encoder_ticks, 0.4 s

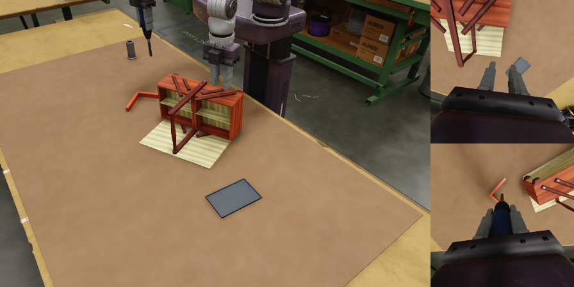R joints -7 5 28 115 1 31 -2, 362 -150 326, 0 1 -100, -13 99 1, 34. L joints 22 28 2 127 0 23 0, 359 312 293, 0 0 -100, -38 93 0, 30. Torso joints 827. Base. Camera 902 1016 802, -46 -62 -64, -80 60 0
1973,2108,2366,3358,2062,2406,2025,34,2301,2365,2068,3494,2045,2311,2052,30,827,0,0,2048

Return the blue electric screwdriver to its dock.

2178,2119,2375,3353,2046,2389,2051,0,2301,2364,2068,3495,2043,2310,2054,30,827,0,0,2048
